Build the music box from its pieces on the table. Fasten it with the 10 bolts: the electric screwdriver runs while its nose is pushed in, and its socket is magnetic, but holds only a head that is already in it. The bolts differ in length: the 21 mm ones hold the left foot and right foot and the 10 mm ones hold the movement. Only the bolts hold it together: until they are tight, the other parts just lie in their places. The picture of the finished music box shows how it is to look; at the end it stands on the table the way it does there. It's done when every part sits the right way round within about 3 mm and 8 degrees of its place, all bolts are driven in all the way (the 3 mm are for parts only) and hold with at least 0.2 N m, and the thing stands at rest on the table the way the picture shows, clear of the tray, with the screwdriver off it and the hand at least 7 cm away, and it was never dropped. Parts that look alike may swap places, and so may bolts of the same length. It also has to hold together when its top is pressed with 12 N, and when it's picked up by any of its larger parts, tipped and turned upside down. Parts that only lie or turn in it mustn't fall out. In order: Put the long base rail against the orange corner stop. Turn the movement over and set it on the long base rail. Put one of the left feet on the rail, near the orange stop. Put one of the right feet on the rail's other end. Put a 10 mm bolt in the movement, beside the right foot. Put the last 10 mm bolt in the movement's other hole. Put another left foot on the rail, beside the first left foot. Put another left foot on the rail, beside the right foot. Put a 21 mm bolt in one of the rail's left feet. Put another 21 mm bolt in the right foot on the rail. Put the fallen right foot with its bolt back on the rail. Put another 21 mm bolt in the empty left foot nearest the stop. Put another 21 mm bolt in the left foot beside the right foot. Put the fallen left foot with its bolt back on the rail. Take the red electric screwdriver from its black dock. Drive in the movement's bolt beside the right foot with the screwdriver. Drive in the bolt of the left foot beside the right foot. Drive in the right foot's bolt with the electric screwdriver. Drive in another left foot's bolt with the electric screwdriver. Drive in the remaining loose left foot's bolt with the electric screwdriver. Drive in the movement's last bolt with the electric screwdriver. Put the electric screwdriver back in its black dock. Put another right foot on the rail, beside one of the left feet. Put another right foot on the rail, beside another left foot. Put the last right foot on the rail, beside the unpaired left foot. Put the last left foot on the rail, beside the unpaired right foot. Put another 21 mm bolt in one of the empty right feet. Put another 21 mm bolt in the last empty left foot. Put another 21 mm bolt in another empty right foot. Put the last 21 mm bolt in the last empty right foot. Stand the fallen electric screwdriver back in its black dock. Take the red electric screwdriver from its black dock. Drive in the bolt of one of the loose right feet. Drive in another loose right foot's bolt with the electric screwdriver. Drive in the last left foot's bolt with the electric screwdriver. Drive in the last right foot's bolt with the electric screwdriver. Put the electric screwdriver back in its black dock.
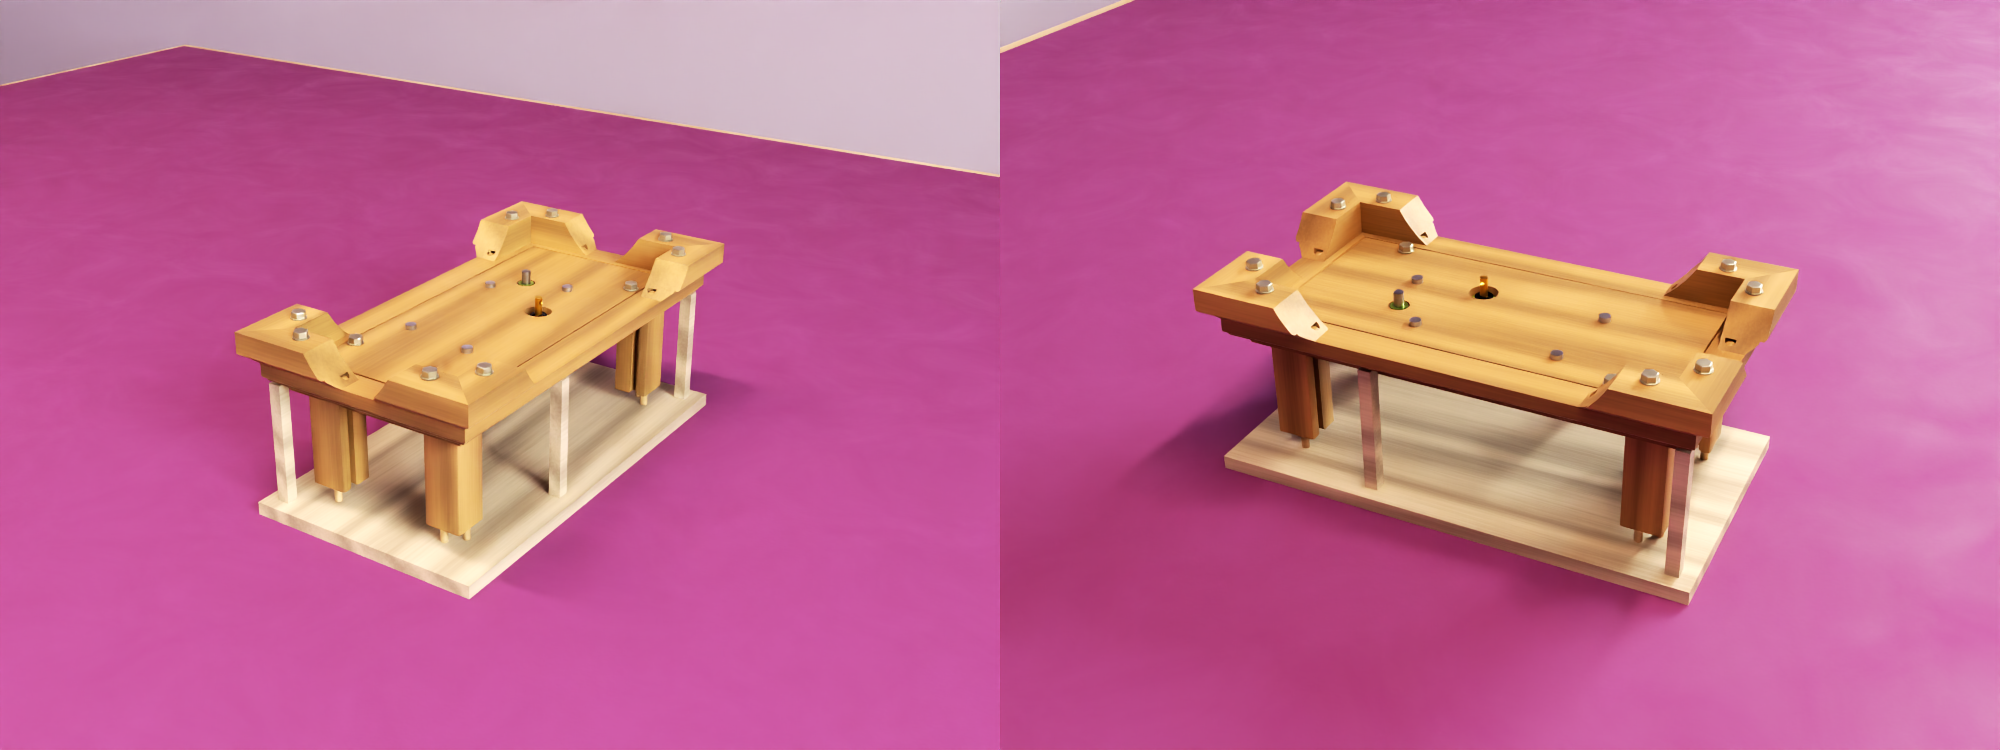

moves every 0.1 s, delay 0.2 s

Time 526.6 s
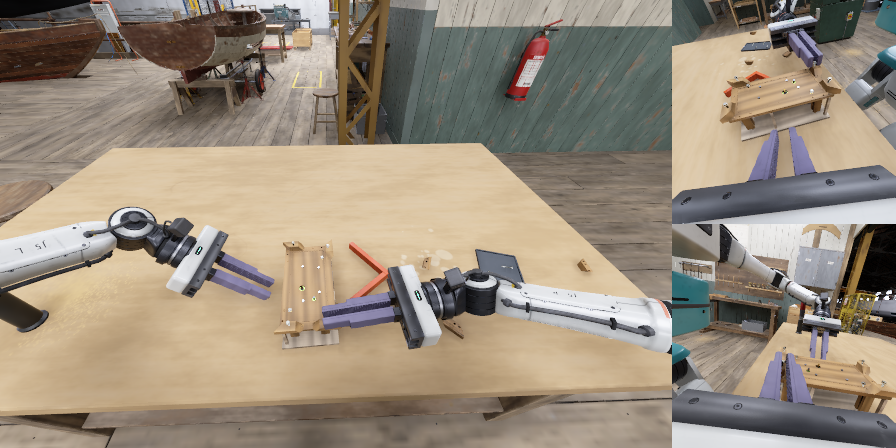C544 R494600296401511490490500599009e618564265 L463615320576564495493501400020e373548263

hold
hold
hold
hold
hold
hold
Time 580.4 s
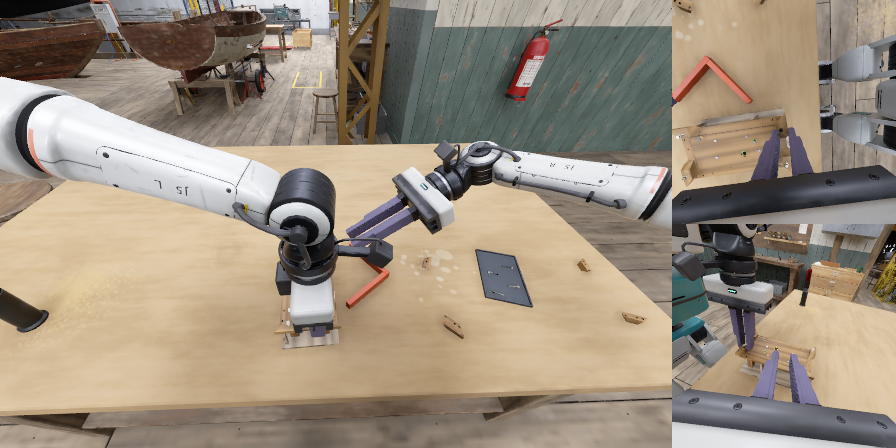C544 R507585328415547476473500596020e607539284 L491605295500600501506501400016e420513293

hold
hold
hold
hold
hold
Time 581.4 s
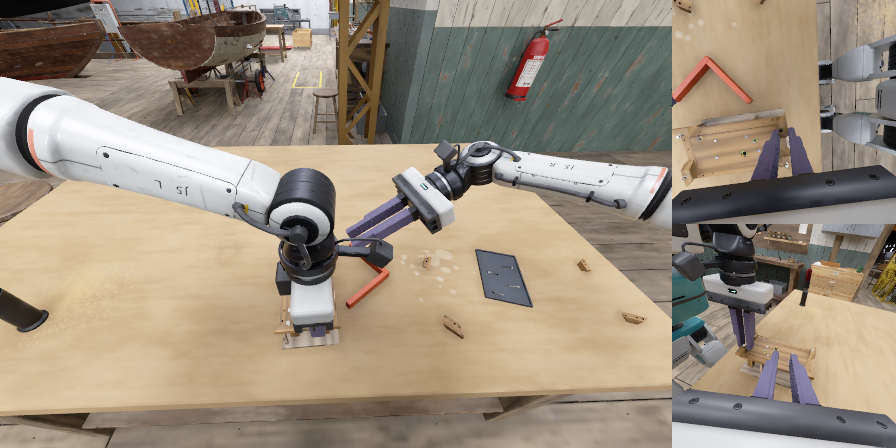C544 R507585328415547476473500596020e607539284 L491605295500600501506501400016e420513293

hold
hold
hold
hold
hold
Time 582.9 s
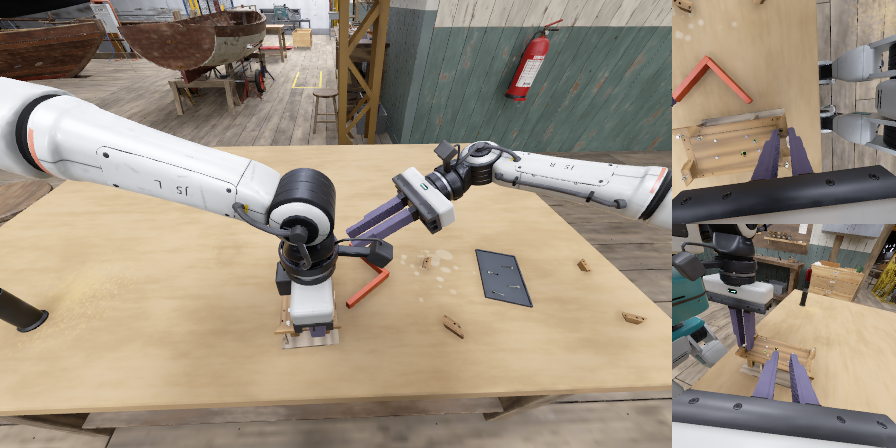C544 R507585328415547476473500596020e607539284 L491605295500600501506501400016e420513293

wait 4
L500501500500500500509
hold
L500501500500500500514
L500501500500500500510
hold
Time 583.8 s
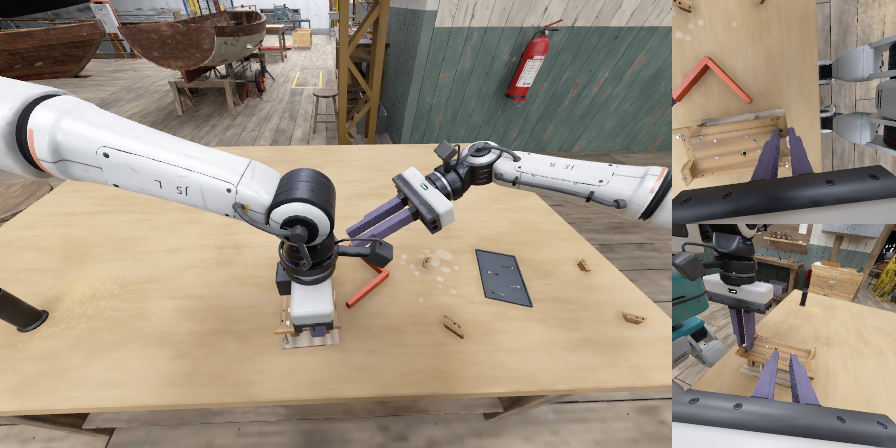C544 R507585328415547476473500596020e607539284 L491605295500600501506501400022e420513293

hold
hold
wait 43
R500500500500500500480
R496501499500501500500 L500499500
R490504497500503500500 L500498500
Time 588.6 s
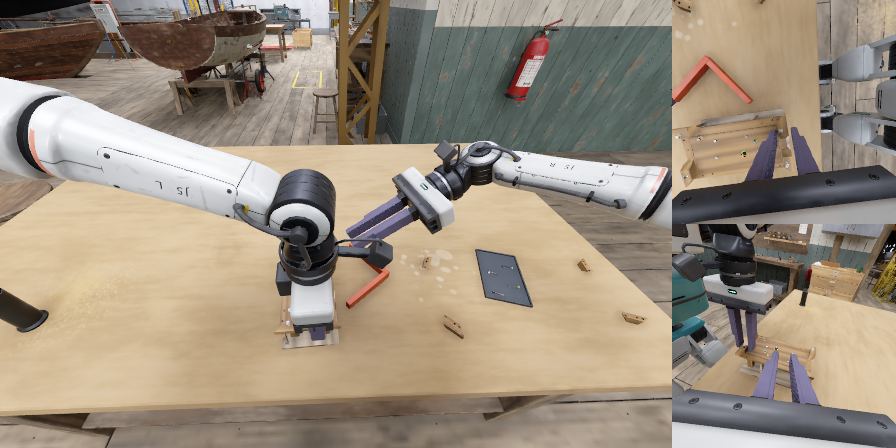C544 R507585328415547476473500596020e607539284 L491605295500600501506501400026e420513293

R479507493500505500500 L500496500
R468511490500508500500e498499501 L500493500
R462514489500510500500 L500490500e499494498
R462516489500510500500e493501505 L500489500
R470518491500509500500 L500487500e497496495
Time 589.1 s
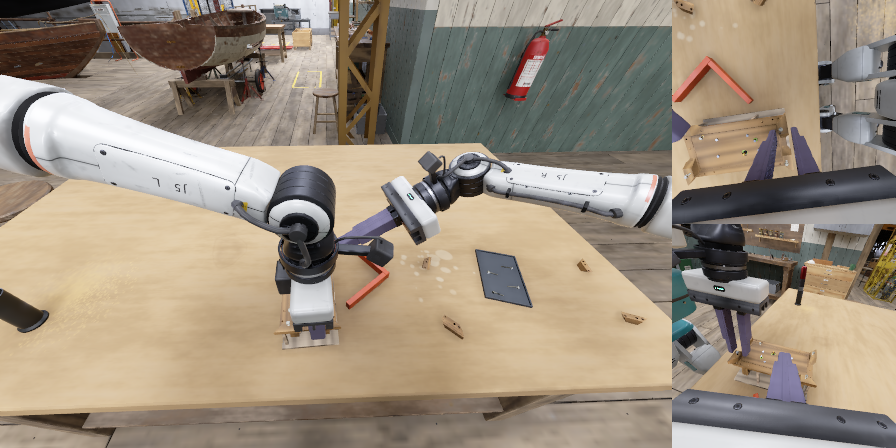C544 R496588324413547484482501598000e606539285 L491603295500600501506501400026e420511293

R480516495501506500500e493503505 L500482500500500500540
R489518497500503500500 L495481499499501501540
R496516500 L489479502500501502540
R500516500 L477486502500500504540
R500510500 L465490502500500506525
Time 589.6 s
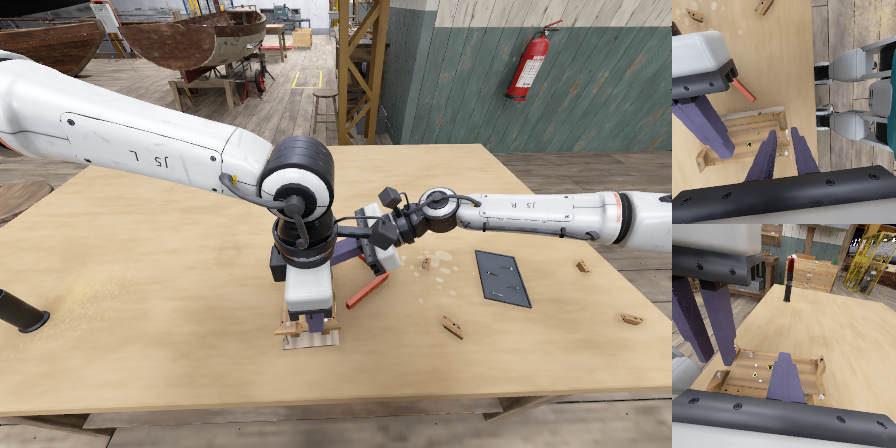C544 R484599321412547494493500600000e602544287 L489595295499600501505501400035e417507290

R500505499 L454494503500500507500
R500502500 L449496504499500508500
L447496504499501509500
L446496504499501509500
L446497503500501509500
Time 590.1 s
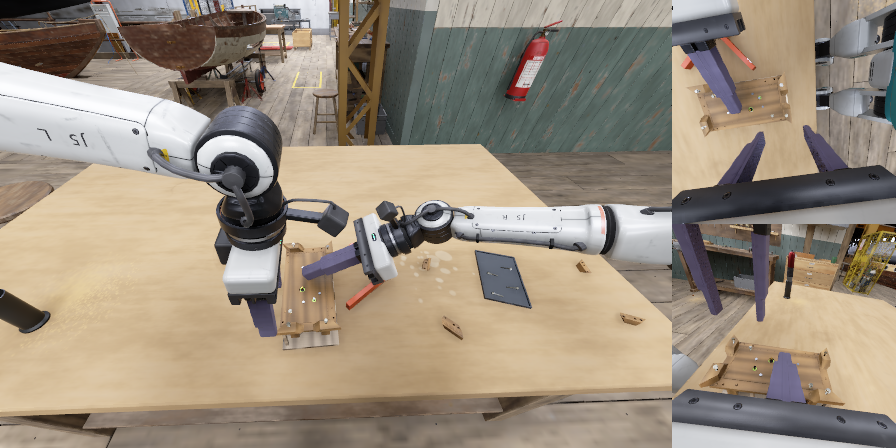C544 R484603321412547494493500600000e602546287 L467590297488599501505501400070e402507283

L446497504500500509500e476501479
L446497504499500510500
L447496504499501510500
L447496504500501509500
L446497503500500509500e479504478
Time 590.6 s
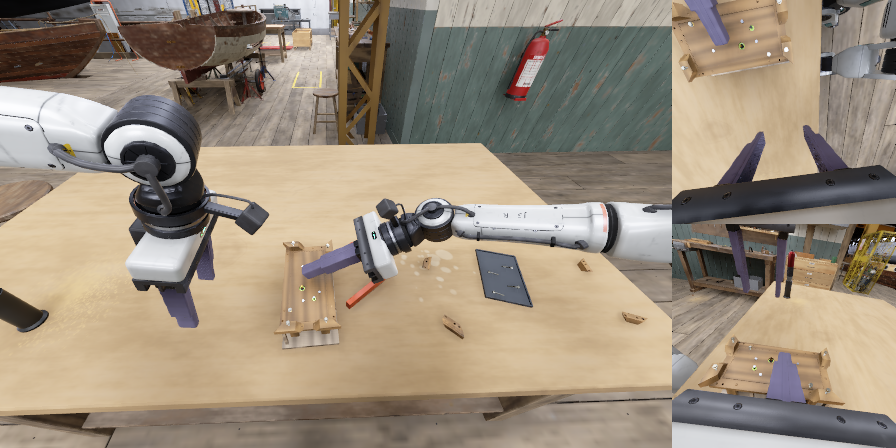C544 R484602321412547494493500600000e602545287 L438587300472596500504501400070e387507272

L446497503500500509500
L447496504500501510500
L447496505499501510500
L447496505499500509500
L446496504500500509500e486508479
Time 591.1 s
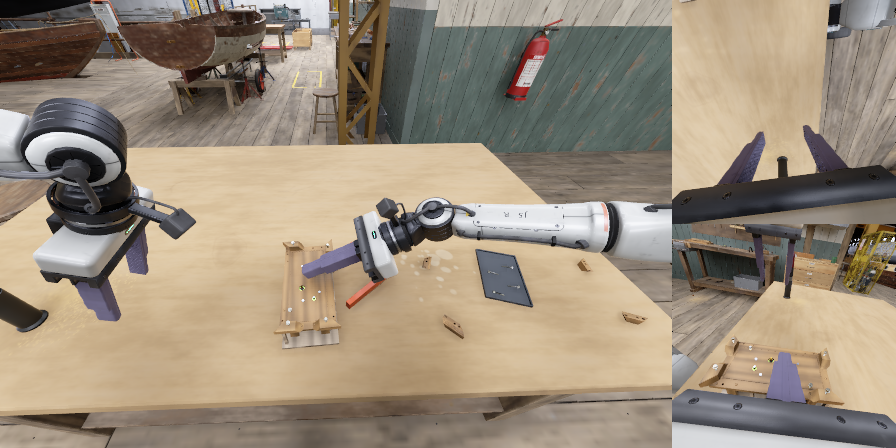C544 R484601321412547494493500600000e602545287 L409585302457590500502501400070e375512260

L445496504500501510500
L446496505500501510500
L447496505500500509500
L447495505500500509500
L446495504499501510500
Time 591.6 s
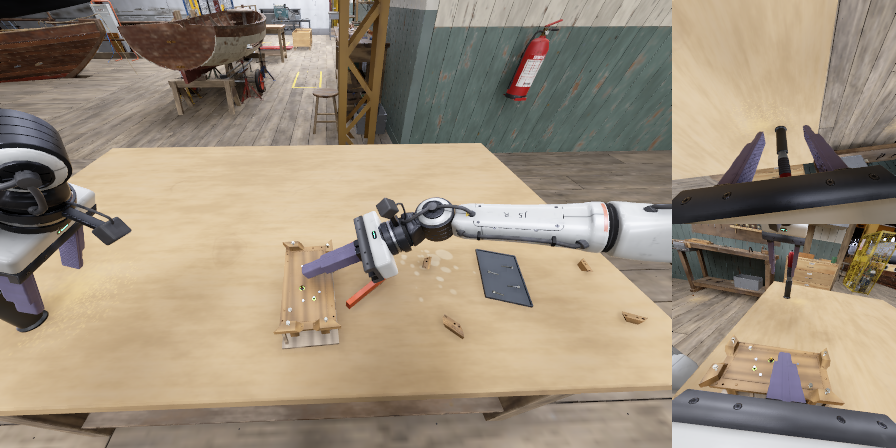C544 R484601321412547494493500600000e602545287 L379584305444583500501500400070e367518249

L448496505499501510500
L452496505500501509500e493516488
L461497504500500507500
L472498502500500505500
L485498502
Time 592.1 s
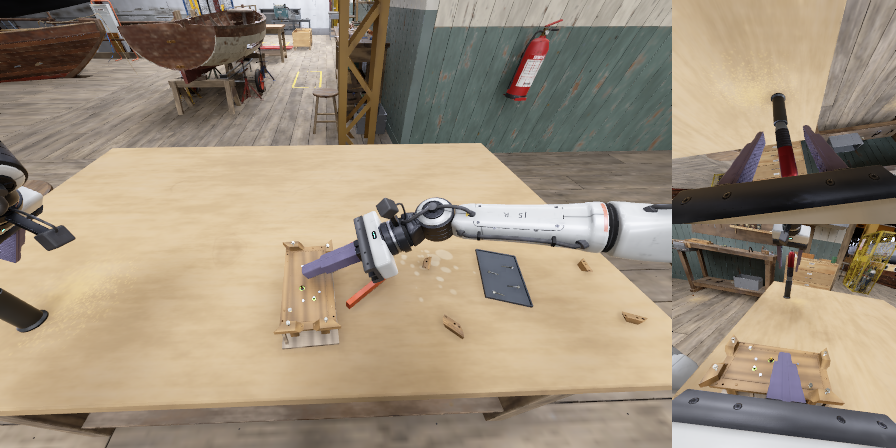C544 R484601321412547494493500600000e602545287 L352582307432573499501499400070e363525241

L494498501
L499499501
hold
hold
hold
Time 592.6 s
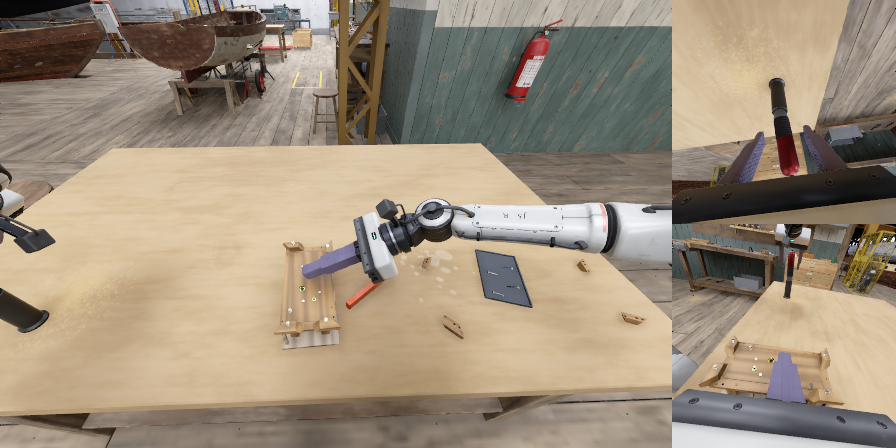C544 R484602321412547494493500600000e602545287 L347581308430571499501499400070e363527240

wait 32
R500501500 L498502500
L495504500
R500502500 L491508501e499507497
R500502500e499500501 L488511501500500501490
R500503500 L485513500e498510496
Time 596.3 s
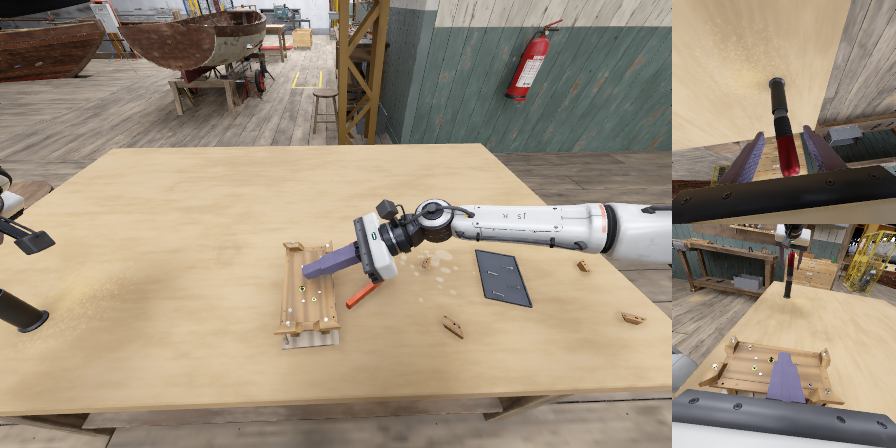C544 R484602321412547494493500600000e602546287 L345583308430571499500499400070e363528240

R499503500 L484514500
R500505499 L484515500
R500503500 L486513500
R500503500 L489512499
R500504500 L491510500
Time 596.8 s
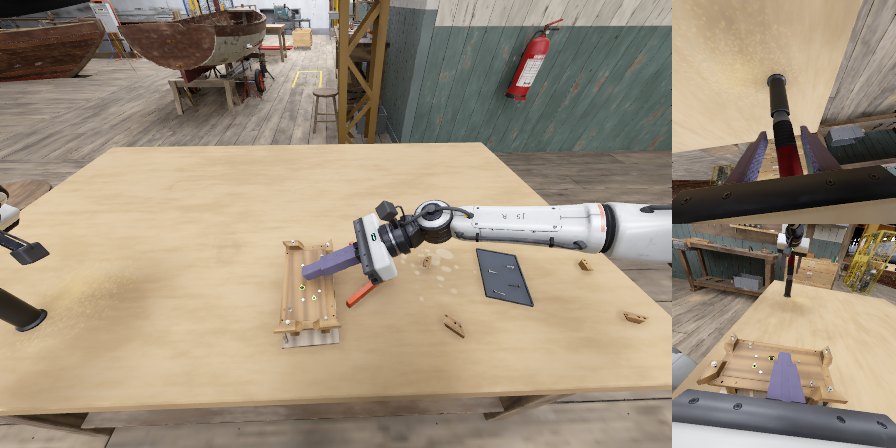C543 R482601319412547493493500600000e600544286 L334588305429570498501499400060e360529235

R501505500 L494506501
L497503500
R501506500
hold
L500500501500500500460
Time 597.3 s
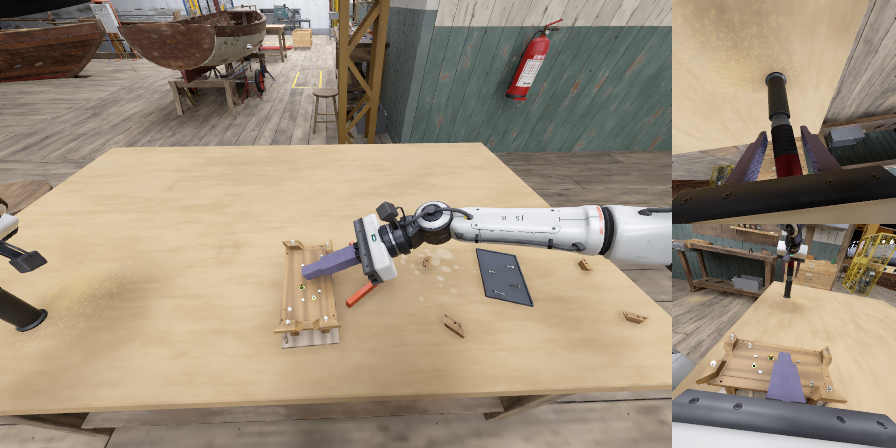C543 R482602319411546493493500600000e600545286 L331591305429570499501499400060e360530235

L500500501500500500460
L500500501500500499460
hold
L500500500500500500500
L500500500500500501460
hold
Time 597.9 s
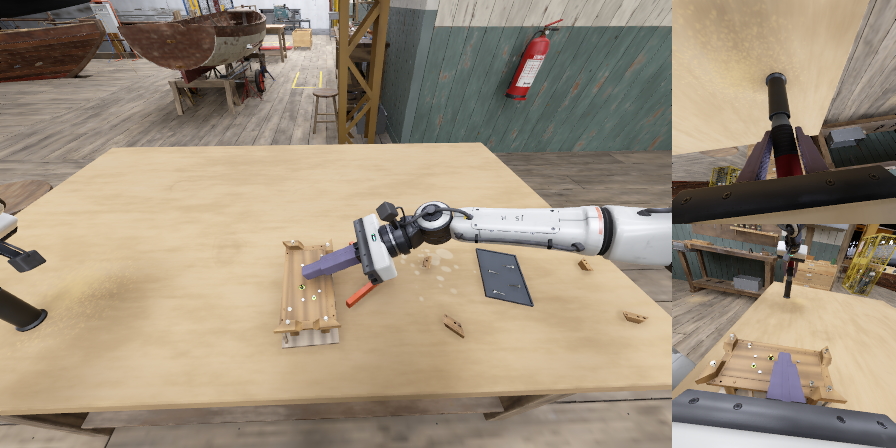C543 R481602319411546493493500600000e600545286 L331591305429571499501500400038e360530235

hold
hold
hold
hold
hold
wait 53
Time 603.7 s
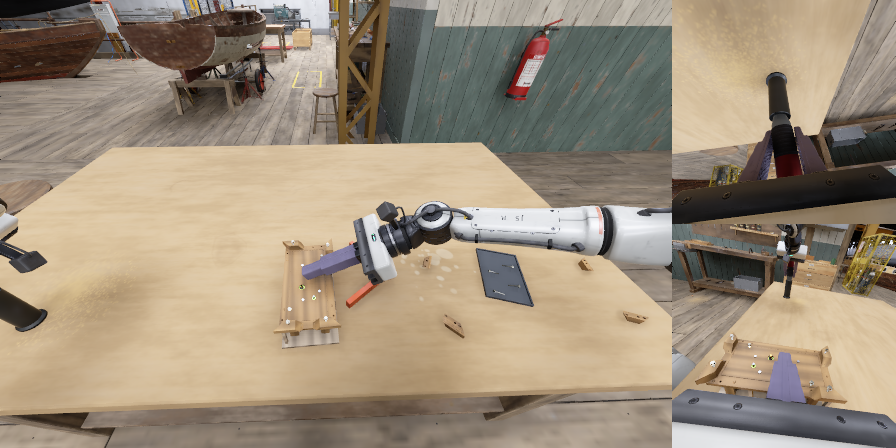C543 R481602319411546493493500600000e600545286 L331591305429570499501500400038e360530235

hold
L500499500
L500498500
L500493500
L500486500
L501478500500500500500
L501471501
L500467501
L500466500
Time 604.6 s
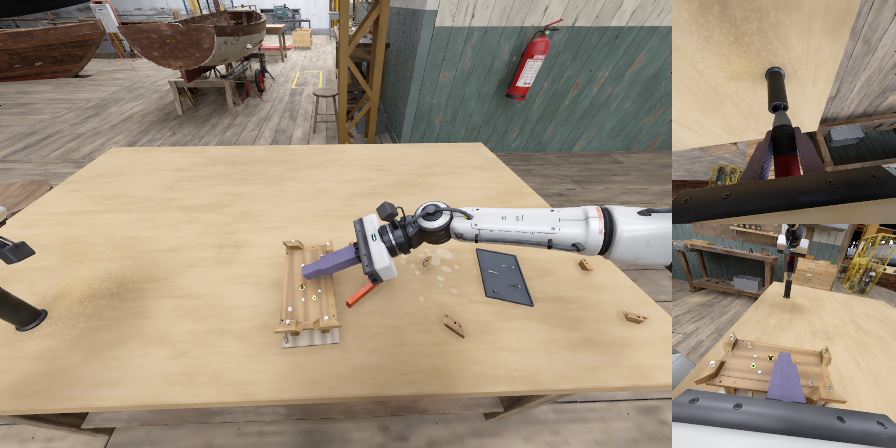C543 R482601319411546493493500600000e600545286 L332583305429571499501500400036e360529234

L501466500
L501464501
L502465503501499500500
L506470506502497498500
L511479510504494497500
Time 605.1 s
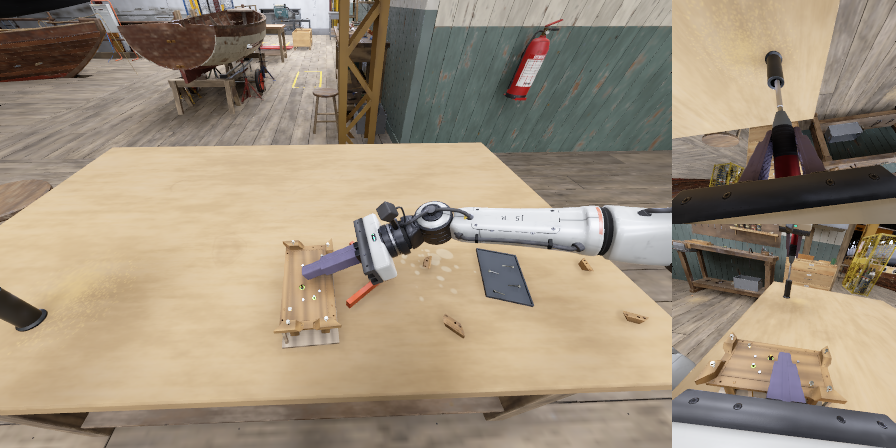C543 R482602319411546493493500600000e600545286 L332564305430571499502500400036e360526234

R501506499 L516488515506491495500
L520496518507489493500
L523500518508487493500
L524502518509486493500
L524502518508486492500
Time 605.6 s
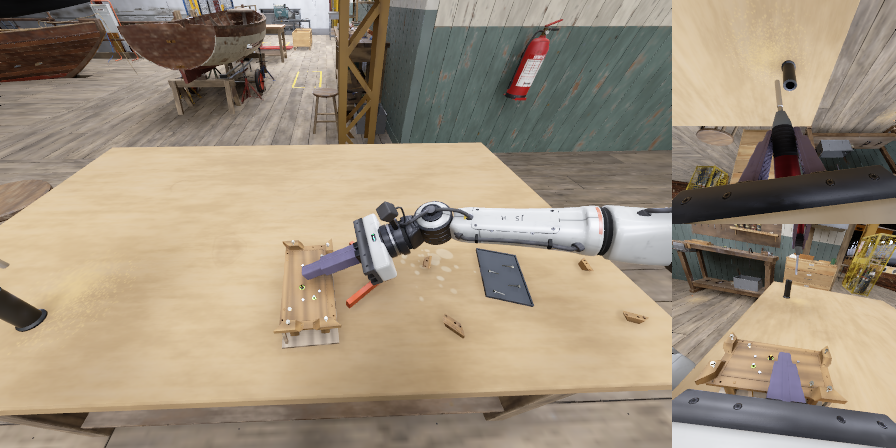C543 R481602319411546493493500600000e600545286 L341559313438579495520510403036e364519244

L525501517508486492500
L526501516507486493500
L525501515506485493500
L526501513506485492500e510491515
L527502511506485492500e510488512
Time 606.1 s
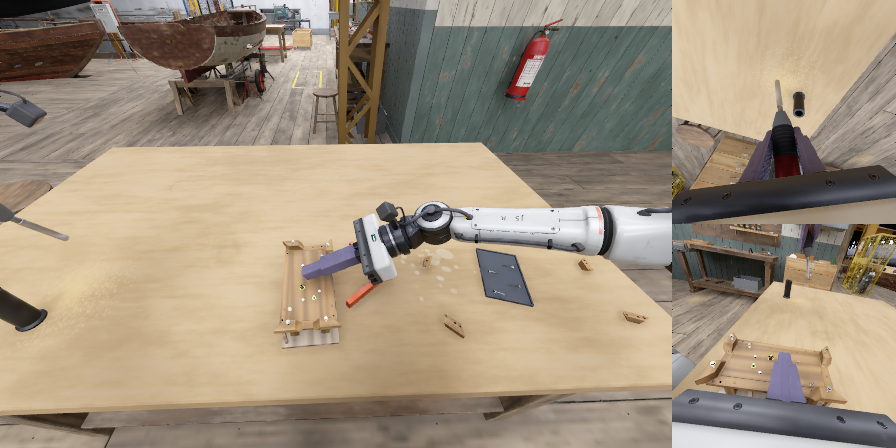C543 R481602319411546494493500600000e600545286 L354560321452588491549518414036e370516256

L526501510505485493500e511488511
L526501510505484493500
L527500510504484493500
L528501508503484493500e510496511
L529501506503484494500
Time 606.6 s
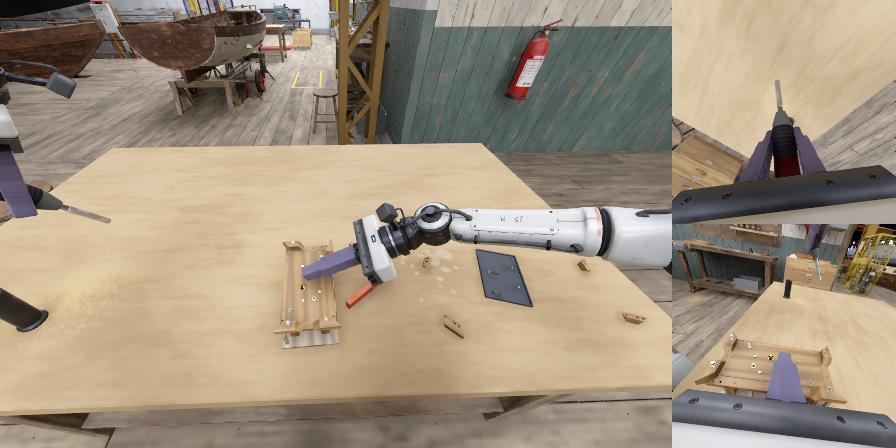C544 R484604321411546494493500600000e602547287 L371563329469594488574516434036e378513265

L529500505503484494500e508493507
L529501505502484493500
L529500504501483493500
L530501503501483493500e507498506
L530500502501483494500
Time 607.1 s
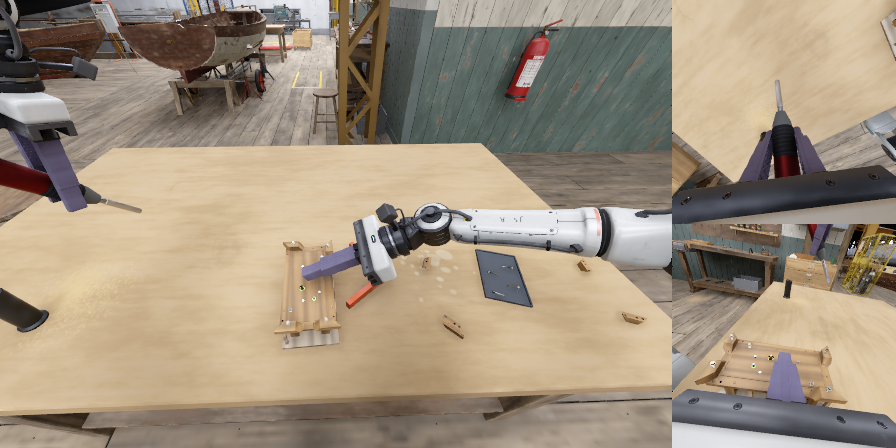C544 R484604321411546494493500600000e602547287 L387564332485598485592508462036e382512270

L530499501500483494500
L531500500499484493500
L531501499498483493500
L532501497498483494500
L532500497498484494500
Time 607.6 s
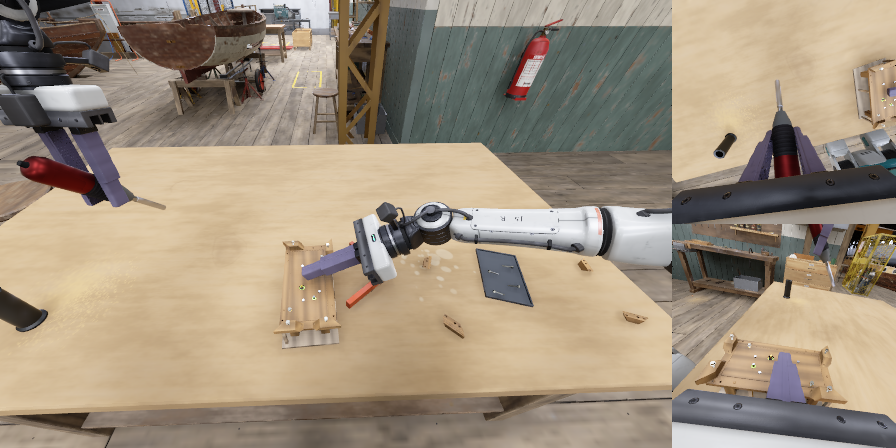C543 R481602319411546493493500600000e600545286 L402563329502598482600497494036e383510270

L532499496497484494500
L532500495496483494500
L533500493496483494500e498499498
L533499492496483494500
L533498491495484494500
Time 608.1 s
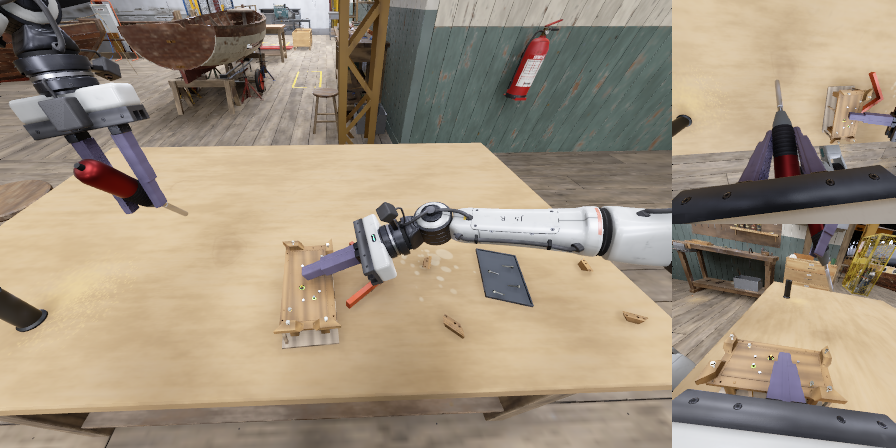C543 R481602319411546493493500600000e600545286 L419564326519596479596487526036e382511270

L533499490494484494500
L534499489494484494500
L535499489493484494500
L536499488493484494500
L536499486492485494500
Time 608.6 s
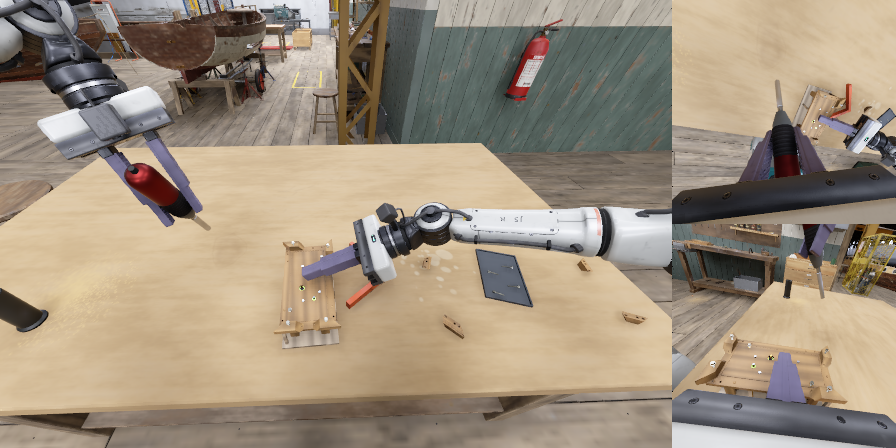C544 R484604321411546494493500600000e602547287 L441565322535591477582482555036e383513271

L535498485492485494500
L536499485491485494500
L537499484491485494500
L537499482491486494500
L537498481490486494500
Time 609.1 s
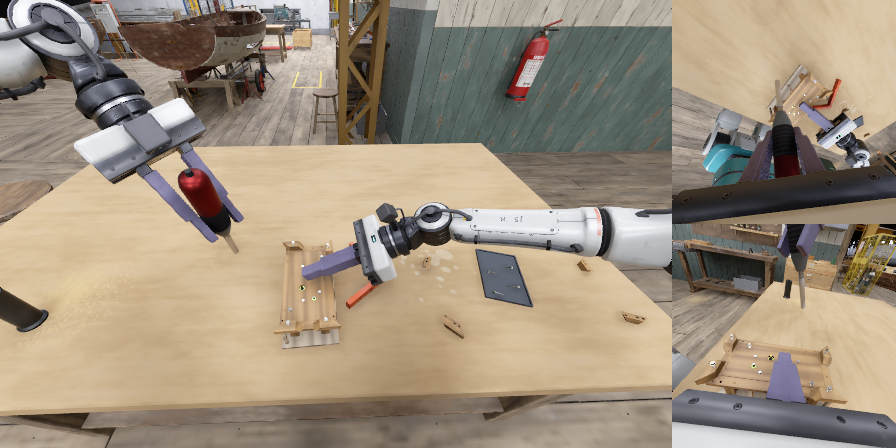C544 R484604321411546494493500600000e602547287 L461566313551583476560486579036e381515270

L537498480490486494500
L535500481490487494500
L530503483491490495500
L522507488493493496500
L513512494496495498500
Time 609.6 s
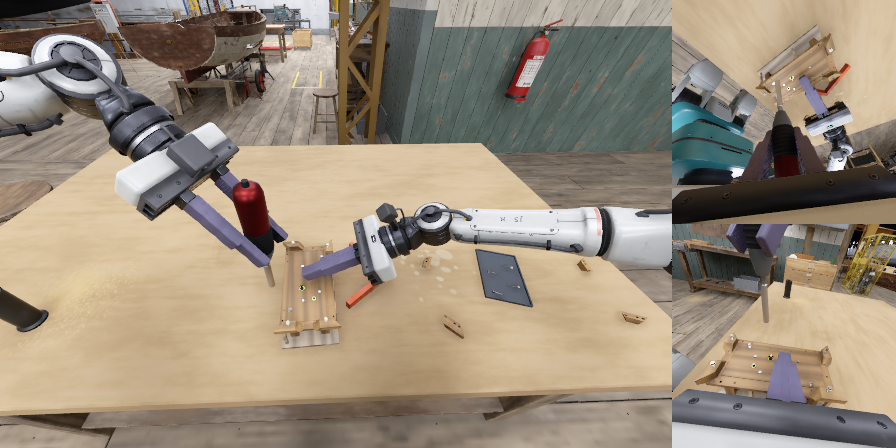C544 R484604321411546494493500600000e602547287 L480566302564573476538497592036e380516269

L506513498e499502500
L501510499
L500505500
hold
hold
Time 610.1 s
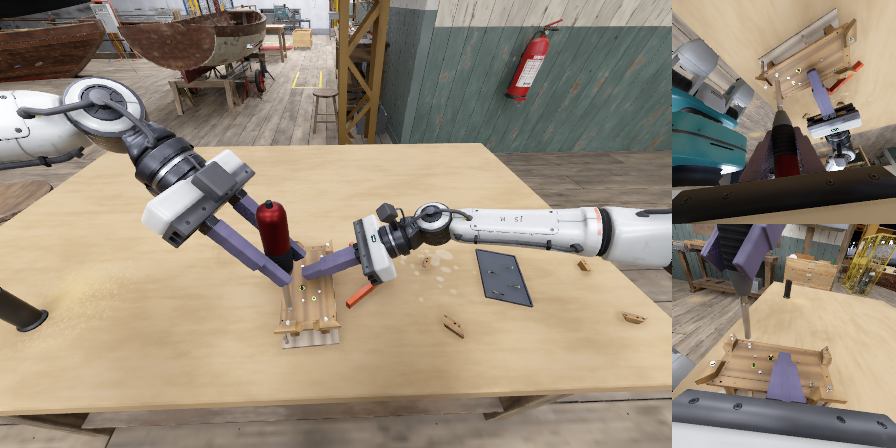C544 R484603321411546494493500600000e602547287 L484571300566571476534500594036e380518270

L499500501500500499500
hold
hold
L500499500
hold
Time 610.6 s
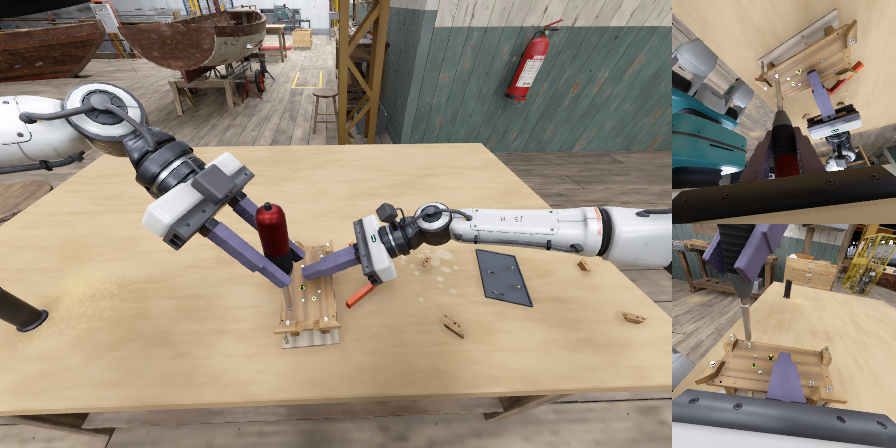C544 R484603321411546494493500600000e602547287 L483572300567570476534499594036e380518270

hold
hold
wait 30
L500501501
L499502501499500499500
L499503501
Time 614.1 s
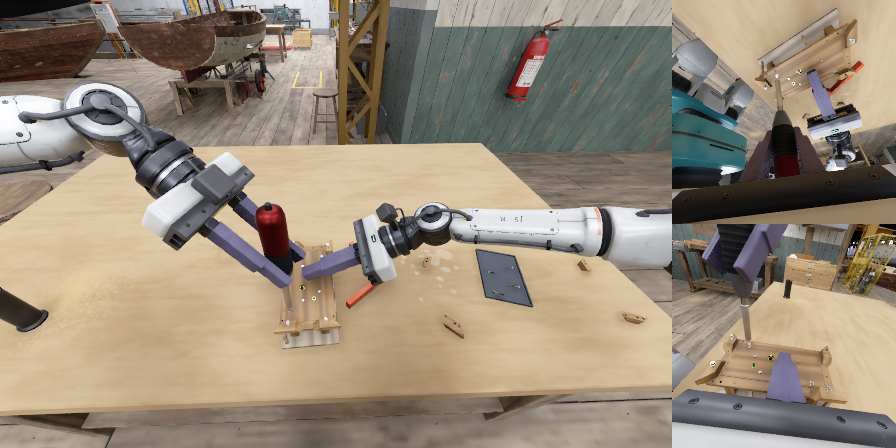C544 R484603321411546494493500600000e602547287 L483572300567570476534499594036e380518270

L498503501
L498502501
L499502501
L500502501
L500502501
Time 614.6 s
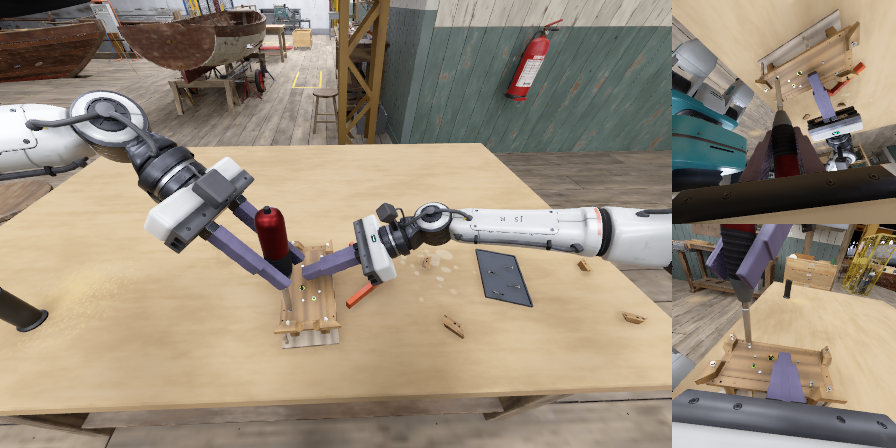C544 R484603321411546494493500600000e602547287 L483574301568570475534500594036e379519270

hold
L499501501
L499501501
L500501500
L500501500
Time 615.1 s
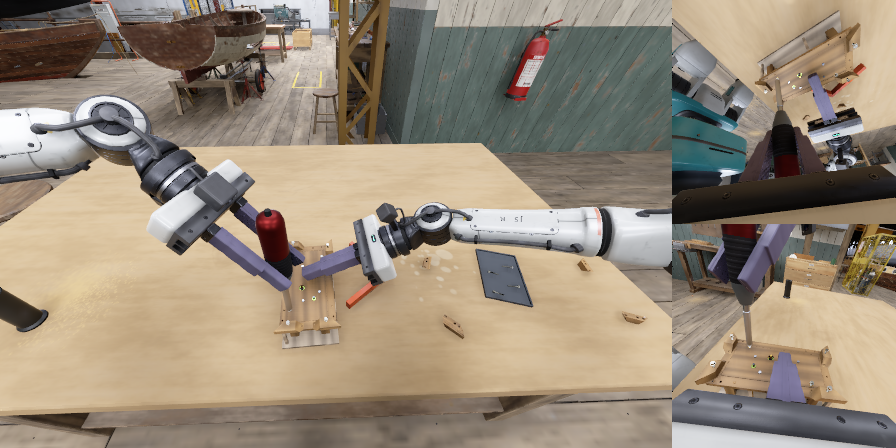C544 R484603321411546494493500600000e602547287 L483575301567570475534500594036e379520270

L500502500
hold
hold
hold
hold
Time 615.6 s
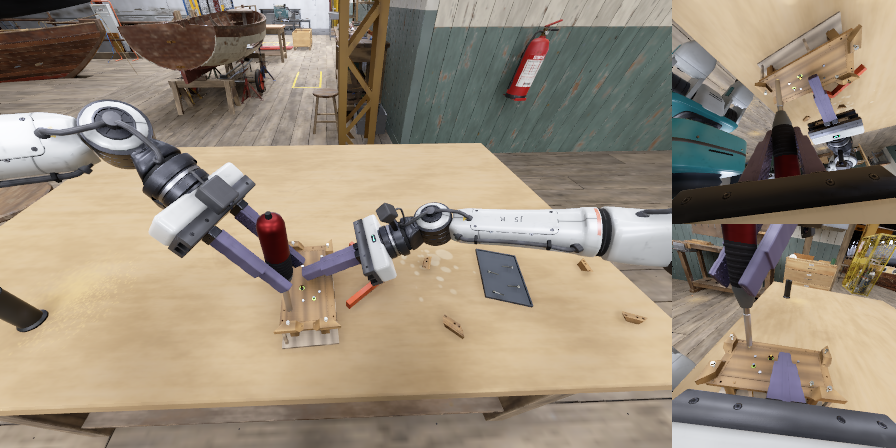C544 R484603321411546494493500600000e602547287 L483576301568569475534500594036e379520270

hold
hold
L500502501
L501504501
L500506501
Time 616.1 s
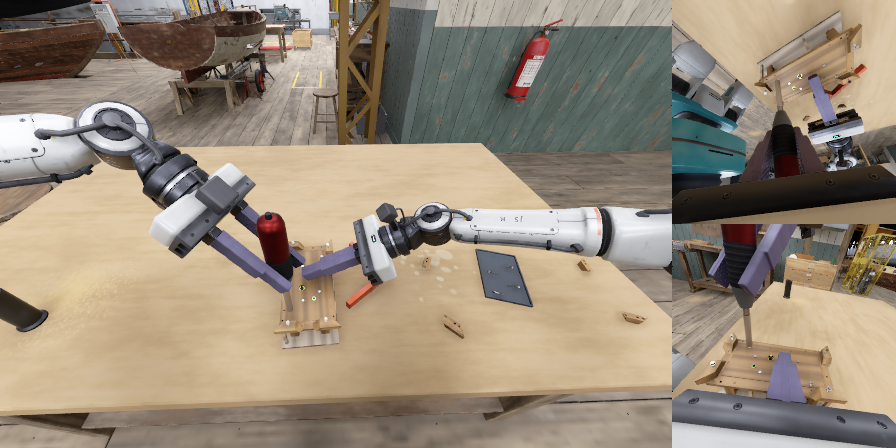C544 R484603321411546494493500600000e602547287 L483576301568569475534500594036e379520270

hold
hold
L500503500500500501500
L500504500
hold
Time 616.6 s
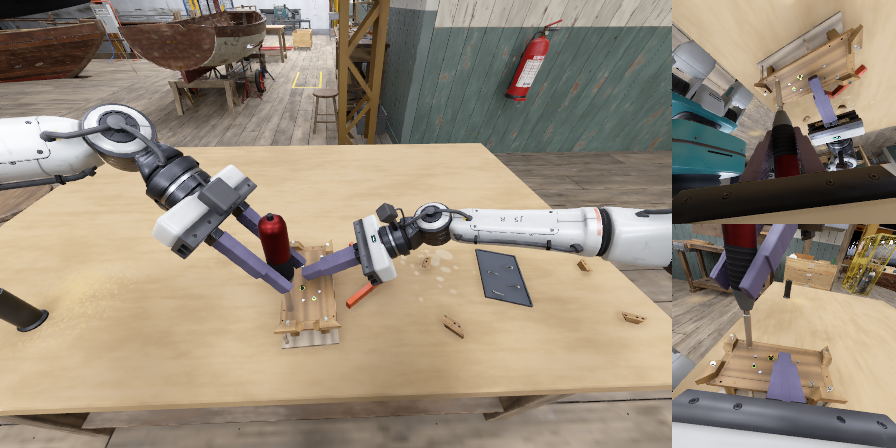C544 R484604321411546494493500600000e602547287 L483576301568570475534500594036e380521271

hold
hold
hold
hold
hold
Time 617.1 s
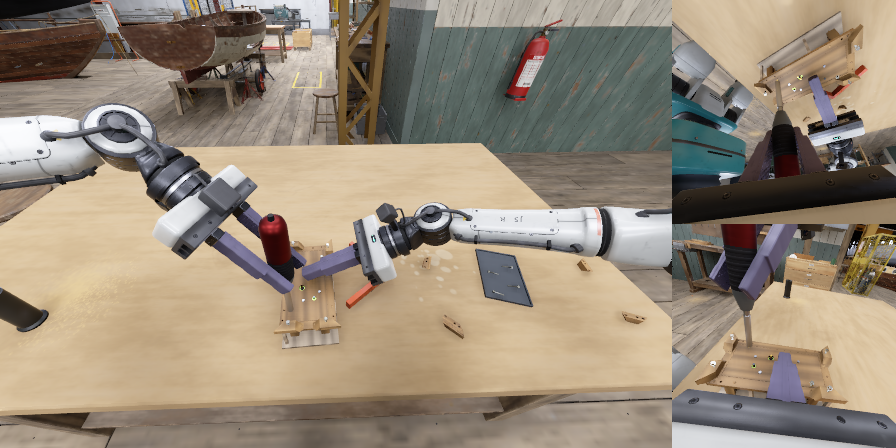C544 R484603321411546494493500600000e602547287 L483577301567570475534500594036e380520271

hold
Le497515501
L499504500
L499505501
L499505500
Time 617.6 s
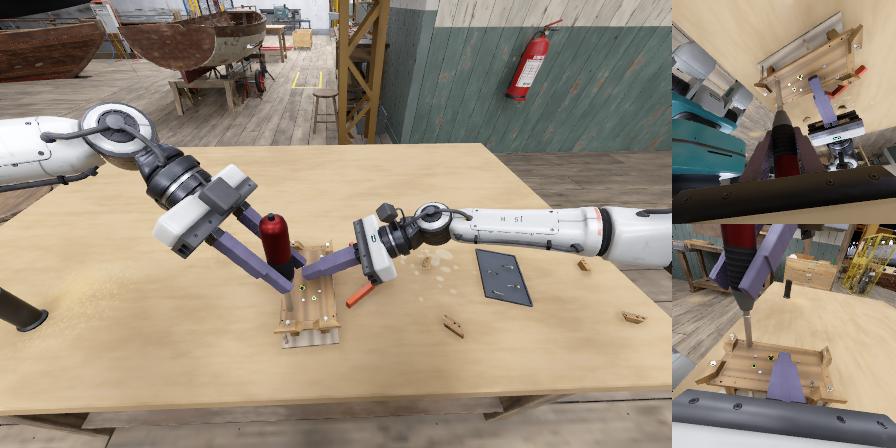C544 R484603321411546494493500600000e602547287 L483577301567570475534500594036e379524271

hold
L499505500
hold
L500506501
hold
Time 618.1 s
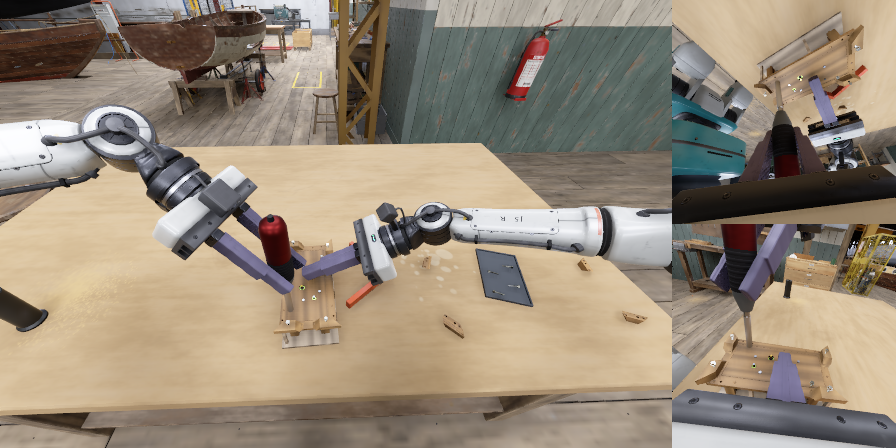C544 R484603321411546494493500600000e602547287 L483577301568570475534500594036e379524271

hold
L499505500
hold
hold
hold
